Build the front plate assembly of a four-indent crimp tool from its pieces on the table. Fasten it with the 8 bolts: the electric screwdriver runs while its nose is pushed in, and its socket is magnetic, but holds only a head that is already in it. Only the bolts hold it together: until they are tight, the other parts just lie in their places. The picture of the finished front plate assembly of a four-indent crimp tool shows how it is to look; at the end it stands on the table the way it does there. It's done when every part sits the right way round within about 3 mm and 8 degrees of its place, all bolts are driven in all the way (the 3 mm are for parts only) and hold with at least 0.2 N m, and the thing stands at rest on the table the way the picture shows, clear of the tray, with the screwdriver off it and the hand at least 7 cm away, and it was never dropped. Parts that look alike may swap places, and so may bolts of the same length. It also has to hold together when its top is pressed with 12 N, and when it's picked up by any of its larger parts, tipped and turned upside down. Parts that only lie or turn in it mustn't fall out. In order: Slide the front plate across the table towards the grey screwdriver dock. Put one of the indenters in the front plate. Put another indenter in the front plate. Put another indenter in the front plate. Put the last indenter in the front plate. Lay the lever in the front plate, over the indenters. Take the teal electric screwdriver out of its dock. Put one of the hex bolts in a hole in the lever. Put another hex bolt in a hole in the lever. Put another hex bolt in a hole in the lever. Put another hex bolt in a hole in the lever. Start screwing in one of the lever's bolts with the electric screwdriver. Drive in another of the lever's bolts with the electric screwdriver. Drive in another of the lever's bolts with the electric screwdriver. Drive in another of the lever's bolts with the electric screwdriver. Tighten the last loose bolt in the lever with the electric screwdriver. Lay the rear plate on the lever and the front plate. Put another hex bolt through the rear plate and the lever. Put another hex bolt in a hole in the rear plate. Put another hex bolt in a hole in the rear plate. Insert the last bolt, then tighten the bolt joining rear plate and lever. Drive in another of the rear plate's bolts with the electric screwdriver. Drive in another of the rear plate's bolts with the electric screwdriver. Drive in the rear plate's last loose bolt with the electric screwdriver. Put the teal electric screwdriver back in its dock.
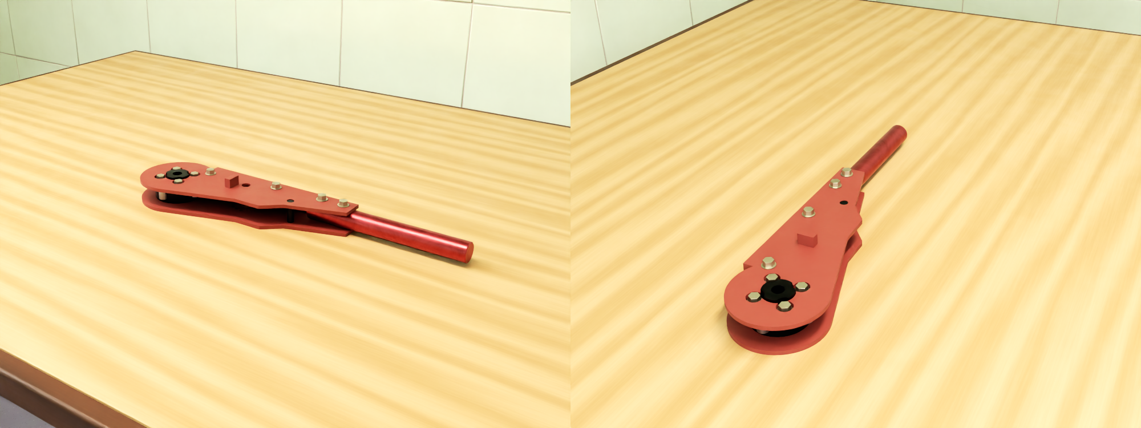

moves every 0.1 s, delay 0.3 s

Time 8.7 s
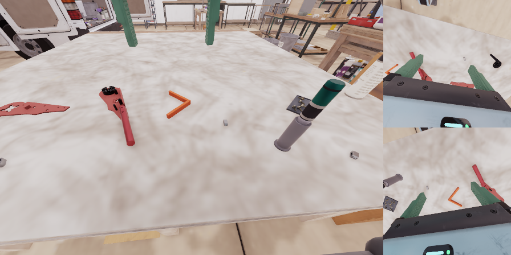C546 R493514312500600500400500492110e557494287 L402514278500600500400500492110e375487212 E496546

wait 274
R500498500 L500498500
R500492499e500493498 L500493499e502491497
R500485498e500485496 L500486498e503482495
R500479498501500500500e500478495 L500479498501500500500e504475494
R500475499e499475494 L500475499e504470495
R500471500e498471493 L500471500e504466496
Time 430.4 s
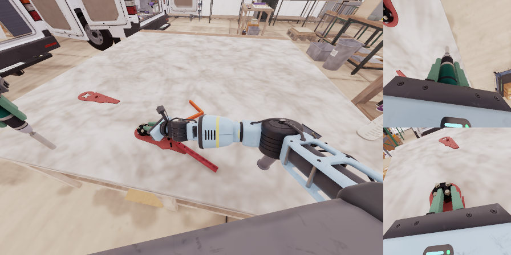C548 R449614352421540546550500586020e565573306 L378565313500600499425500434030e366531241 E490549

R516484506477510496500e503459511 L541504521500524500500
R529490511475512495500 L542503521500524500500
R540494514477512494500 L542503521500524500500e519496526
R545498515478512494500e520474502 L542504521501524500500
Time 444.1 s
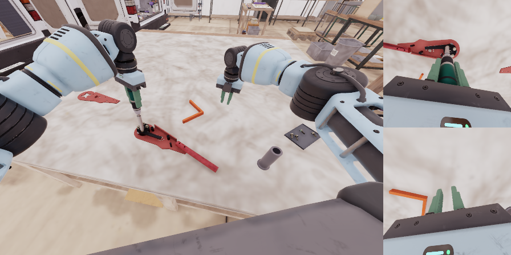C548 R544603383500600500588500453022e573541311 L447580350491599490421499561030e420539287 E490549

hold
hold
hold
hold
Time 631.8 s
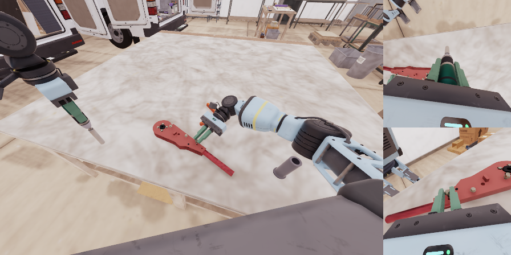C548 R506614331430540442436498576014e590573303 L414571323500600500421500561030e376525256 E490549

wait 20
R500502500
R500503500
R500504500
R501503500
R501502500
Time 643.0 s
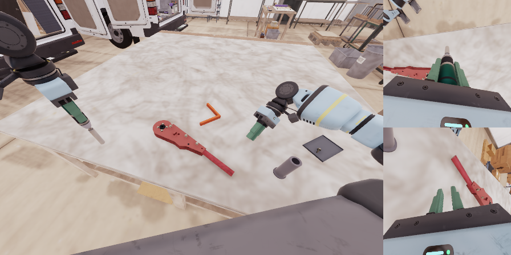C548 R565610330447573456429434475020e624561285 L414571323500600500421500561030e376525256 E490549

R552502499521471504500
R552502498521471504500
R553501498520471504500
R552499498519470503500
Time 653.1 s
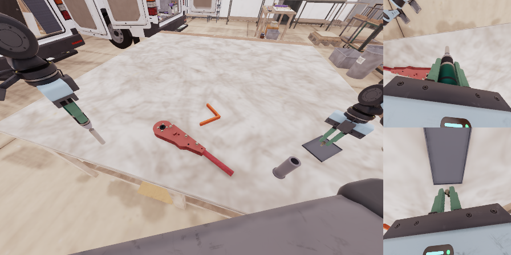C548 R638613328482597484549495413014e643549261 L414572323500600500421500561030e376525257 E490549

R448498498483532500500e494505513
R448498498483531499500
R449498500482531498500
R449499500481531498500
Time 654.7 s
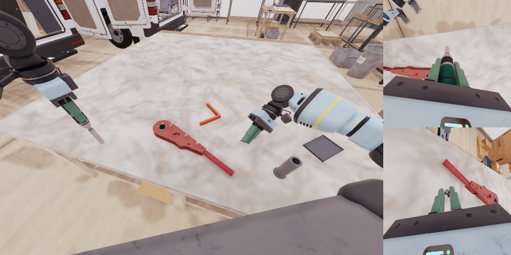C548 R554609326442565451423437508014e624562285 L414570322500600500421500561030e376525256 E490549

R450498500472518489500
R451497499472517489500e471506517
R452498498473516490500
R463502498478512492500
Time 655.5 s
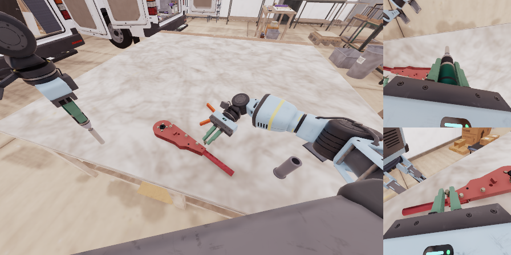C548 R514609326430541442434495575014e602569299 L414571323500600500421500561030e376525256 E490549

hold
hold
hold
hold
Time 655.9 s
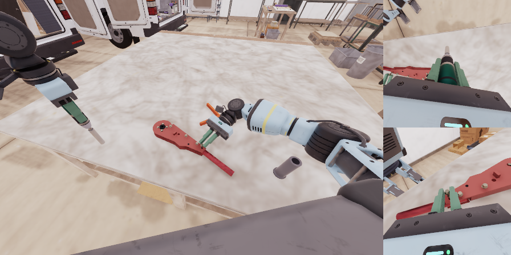C548 R512614326429540441436500577014e598573300 L414571323500600500421500561030e376525256 E490549

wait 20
R500501501
R501503502
R501504501
R500503500
R500502500
R500502500
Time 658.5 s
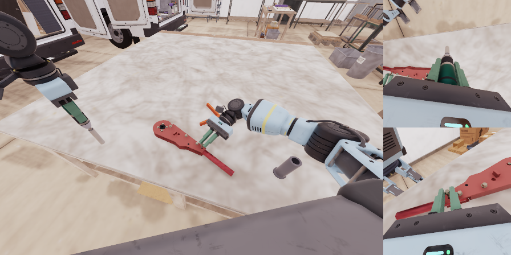C548 R512615326429540441436500577014e597573300 L414571323500600500421500561030e376525256 E490549

hold
R500501499
R500502500
R500504500
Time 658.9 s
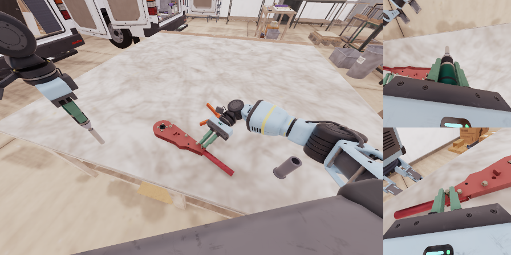C548 R512616326429540441436499577014e597574300 L414571323500600500421500561030e376525256 E490549

R500504500
R500504500
R500504500
R500503500
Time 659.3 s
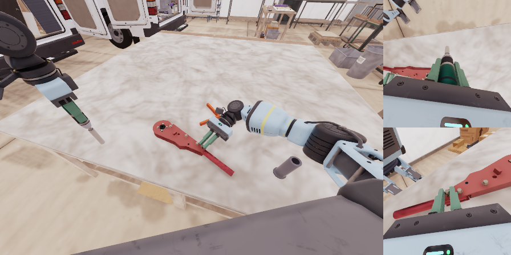C548 R512617326429540441436500577014e597574300 L414571323500600500421500561030e376525256 E490549

R500502500
hold
hold
hold
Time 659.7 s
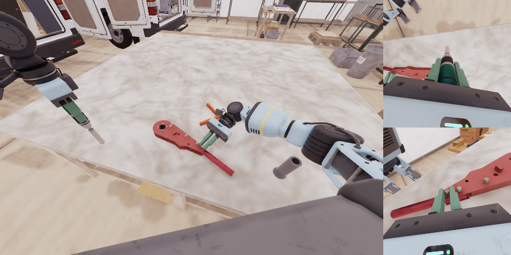C548 R512619326429540441436500577014e596575300 L414571323500600500421500561030e376525256 E490549

hold
hold
R500500500500500500515
R500500500500500500506
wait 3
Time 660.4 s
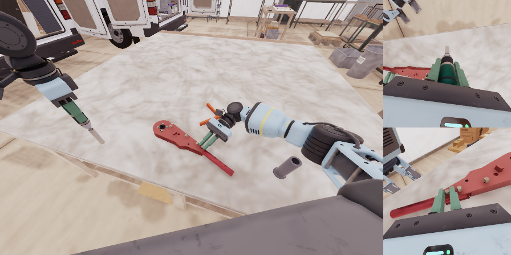C548 R512619326429540441436500577019e596575300 L414571323500600500421500561030e376525256 E490549

hold
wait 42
R502496502e502494502
R506490505
R509481507502500498500
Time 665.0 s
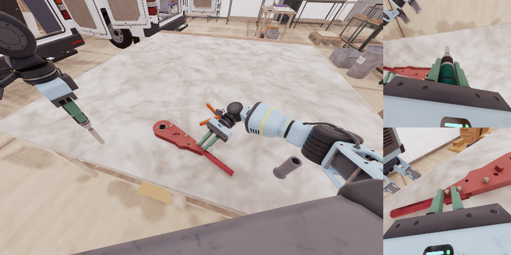C548 R512619326429540441436500577020e596575300 L414571323500600500421500561030e376525256 E490549

R511474507504500496500
R520474510509500490500
R533481515516500482500
R543484521521499476500
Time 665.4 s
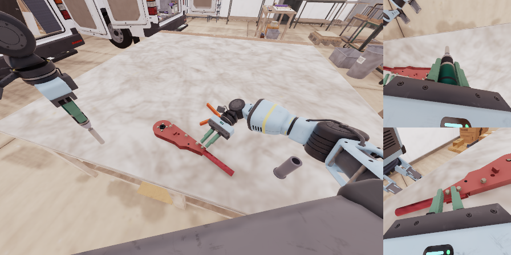C548 R515615328430541442436500577020e598571300 L414570322500600500421500561030e376525256 E490549

R547486523522499474500e519459498
R548487524522499474500
R549485525522499474500
R547484524522499474500
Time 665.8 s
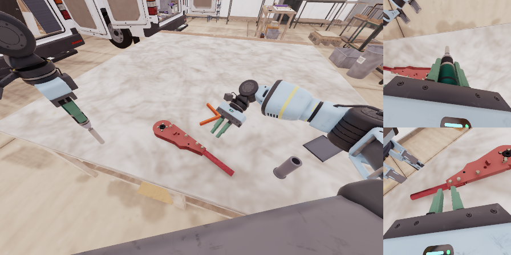C548 R527606334443568454436498576020e607558300 L414570322500600500421500561030e376525256 E490549

R545484523521499476500
R538486520517499479500e507479495
R528489515512499485500
R517494509507499491500
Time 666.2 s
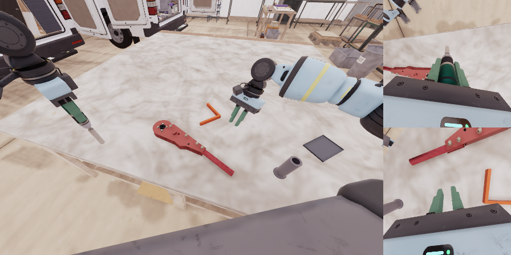C548 R548599345476595481434499575020e613544298 L414570322500600500421500561030e376525256 E490549

R507497504503500496500
hold
hold
hold
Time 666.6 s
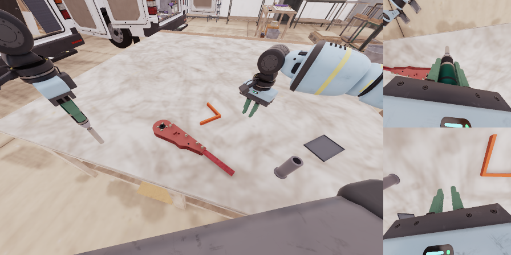C548 R561593351498600499433499574020e616537296 L415569322500600500421500561030e376524256 E490549

hold
B500499498
B499496491
B498490478
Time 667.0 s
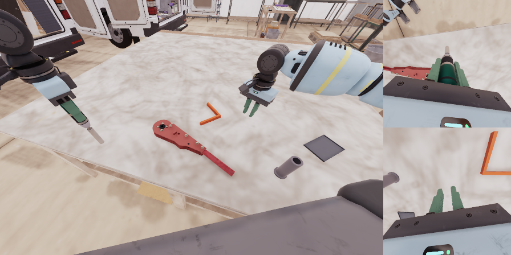C548 R561593351499600500433500574020e616537296 L414570322500600500421500561030e376524256 E490549

B496484463
B495478450
B493474440
B492471432
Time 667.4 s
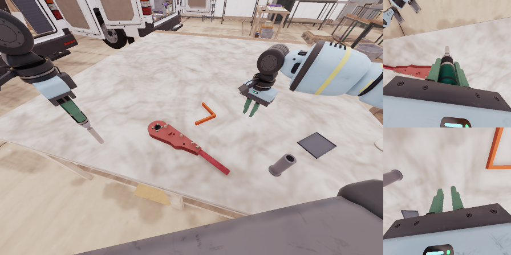C548 R562593351500600500433500574020e614537297 L415570322500600500421500561030e375524254 E490549

B491469428
B491468426
B492468427
B493471432
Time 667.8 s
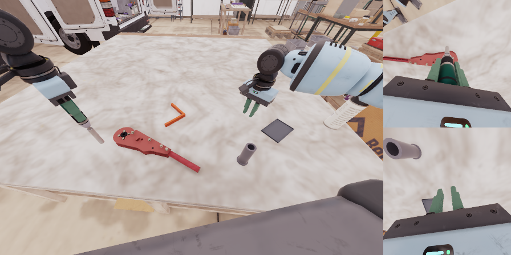C548 R561593351499600500433500575020e616537296 L415570322500600500421500561030e376524256 E490549

B493474439
B494478449
B496483460
B497489473
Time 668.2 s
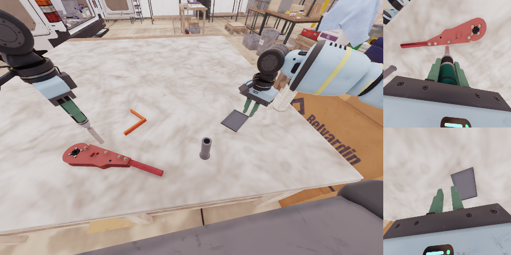C548 R561593351499600500433499574020e611537298 L414569322500600499421500561030e373524253 E490549

B499495487
hold
hold
hold
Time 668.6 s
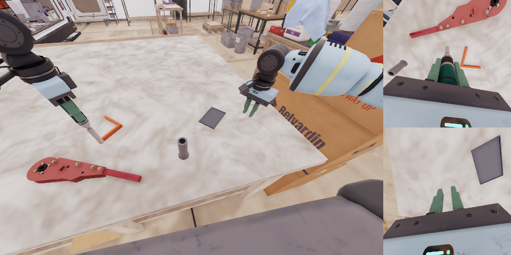C548 R561593351499600500433499574020e614537296 L414569322499600500421500561030e375524255 E490549

hold
hold
hold
hold
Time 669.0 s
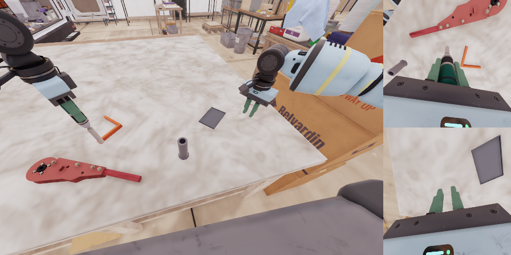C548 R561593351499600500433500574020e616537296 L415570322500600500421500561030e376524256 E490549

hold
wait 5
E513500
E537500
E564500
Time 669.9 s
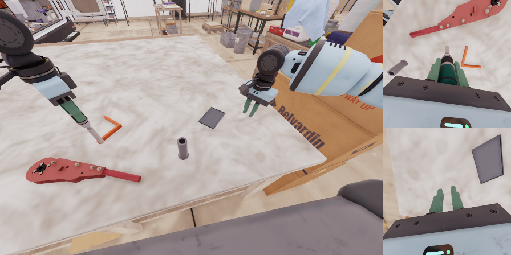C548 R561593351499600500433500574020e615537296 L414570322500600500421500561030e376524256 E490549

E576500
E565500
hold
hold
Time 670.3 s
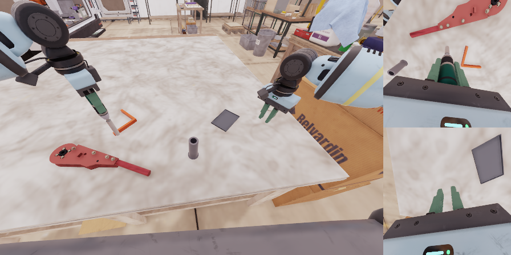C548 R580593340499600500447500585020e625537276 L431570335500600500432500573030e382524277 E499549

hold
hold
hold
hold
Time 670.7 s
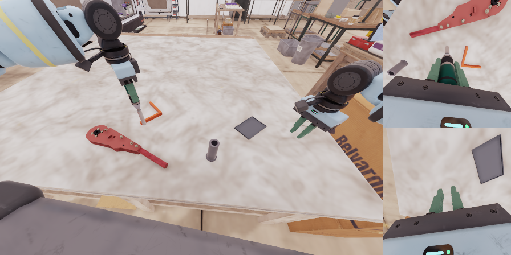C548 R598593323499600500463500593020e630537253 L451570346500600500446500584030e392524297 E510549

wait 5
L492501501500498500500
L482503502500496500500
L471505503500493500500
L464505504500491500500
L460506506500489500500
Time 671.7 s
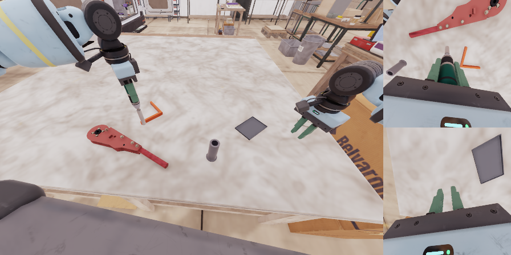C548 R598593323499600500463500593020e630537253 L448570347500600500445500583030e391525297 E510549

L459507506500489500500e482504486
L458507506500489500500
L457506505500489500500
L457507505500489501500
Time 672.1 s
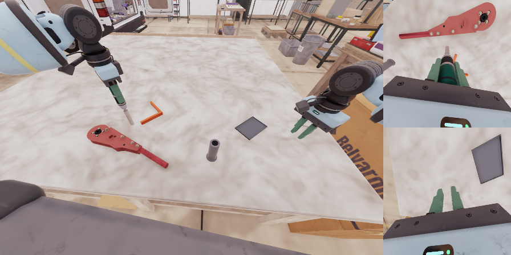C548 R598593323499600500463500593020e631537253 L433573349500600500433500575030e384528292 E510549

L457505506500489501500
L460505506500489500500
L464505505500490500500
L474507503500493500500
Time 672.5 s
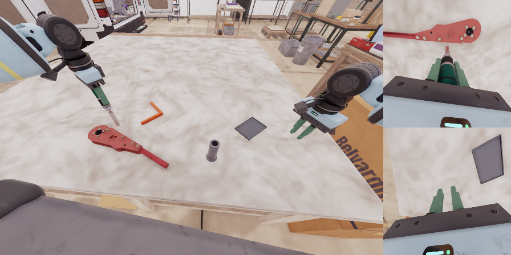C548 R599594324499600500463500593020e630537253 L414577352500600500422500563030e377531286 E510549

L486509501
L495506500
hold
hold
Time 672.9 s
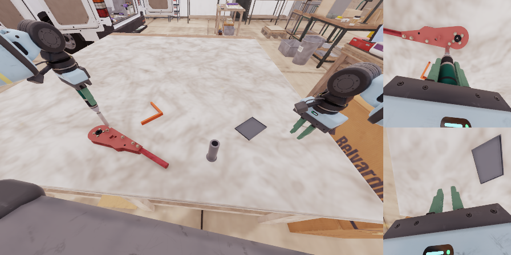C548 R599594324499600500463500593020e631537253 L401580354500600499415501552030e373534283 E510549

L500499500500499500500
hold
hold
hold
hold
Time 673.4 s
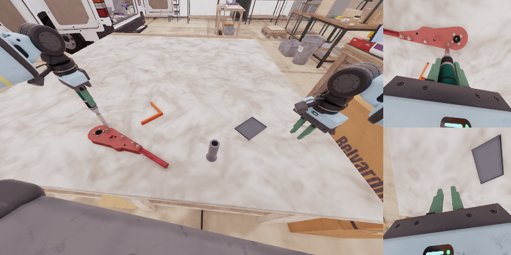C548 R599594324499600500463500593020e630537253 L400581354500600499415500552030e372534282 E510549

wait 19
L500500499
L497503496
L495506493
L496504494
hold
hold
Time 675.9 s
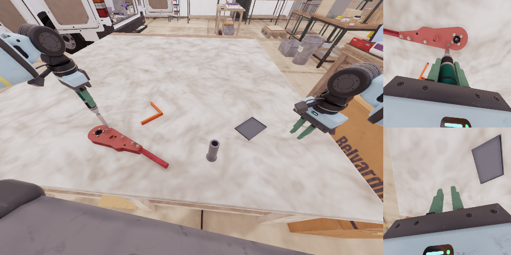C548 R598594324499600500463500593020e630537253 L400582353500600499415500552030e372535281 E510549

L500499500
hold
hold
hold
hold
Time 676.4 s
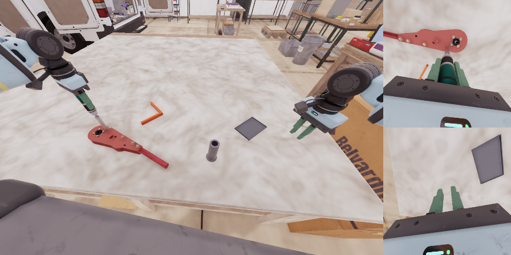C548 R599594324499600500463500593020e630537253 L399583351500600499414500552030e371535280 E510549

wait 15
L500501500
L499503500
L499505501
L499506501
L500506500
L500508500
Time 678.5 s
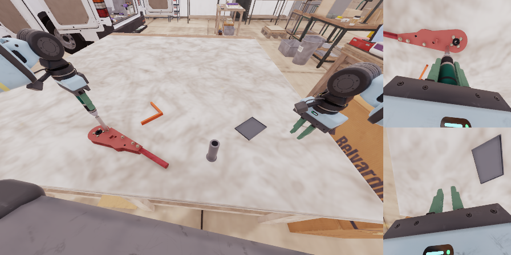C548 R599594324499600500463500593020e630537253 L398584351500600499414500552030e371536280 E510549

hold
hold
hold
L499504499
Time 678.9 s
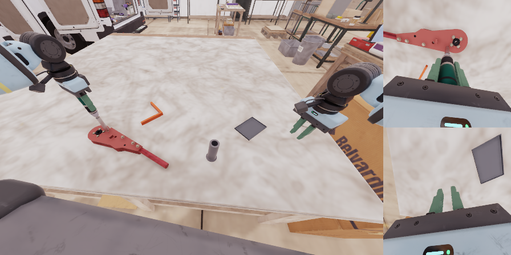C548 R598594324499600500463499593020e630537253 L398586352500600499414500552030e371536280 E510549

L499505500
L499506500
hold
L500505500
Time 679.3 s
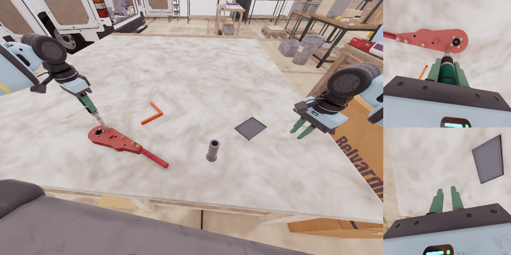C548 R598594324499600500463500593020e630537253 L398587352500600500414500552030e370537280 E510549

L500506500
hold
hold
L499506500
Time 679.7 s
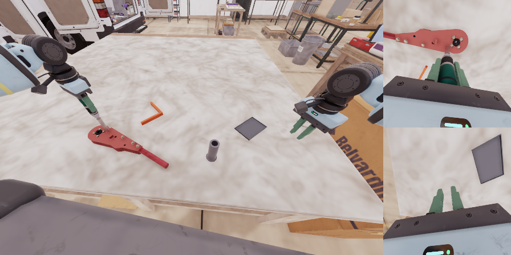C548 R598594324499600500463500593020e630537253 L398587352500600499414500552030e370537280 E510549

hold
hold
L499506500
hold
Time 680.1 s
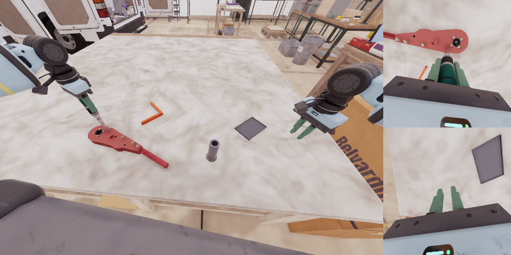C548 R598594324499600500463500593020e630537253 L398588352500600499414500552030e371537280 E510549

L499506500
hold
L499506500
hold
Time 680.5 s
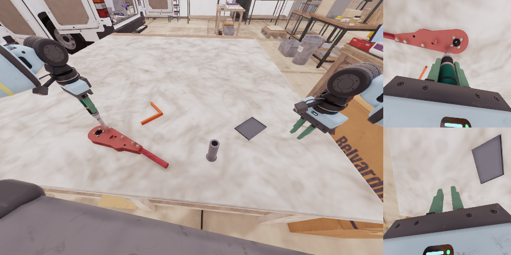C548 R598594324499600500463500593020e630537253 L398588352500600499414500552030e370537280 E510549

L500506500
hold
L499506500
L499506500
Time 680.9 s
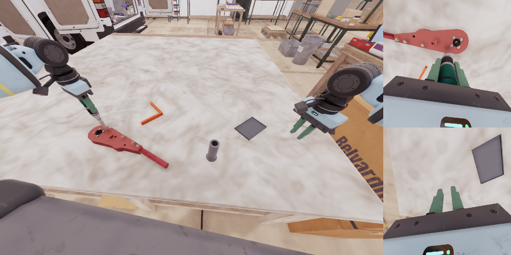C548 R598594324499600500463499593020e630537253 L398588352500600500414500552030e370537280 E510549

L499507500
hold
hold
hold
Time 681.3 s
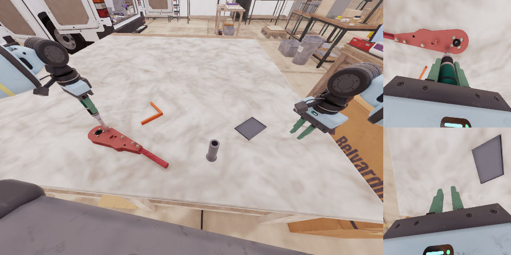C548 R598594324499600500463499593020e630537253 L398589352500600500414500552030e370537280 E510549

hold
hold
hold
hold
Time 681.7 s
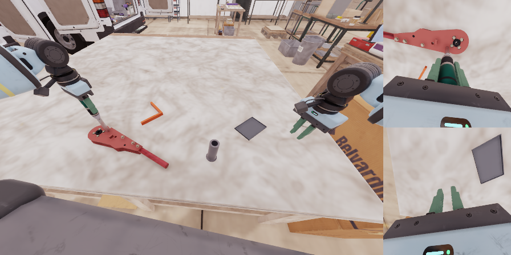C548 R598594324499600500463499593020e630537254 L398589352500600500414500551030e370537280 E510549

hold
Le508567506
hold
hold
hold
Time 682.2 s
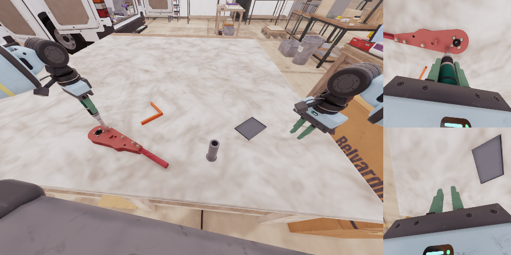C548 R598594324499600500463499593020e630537254 L399589352500600500415500552030e370537280 E510549

hold
hold
hold
hold
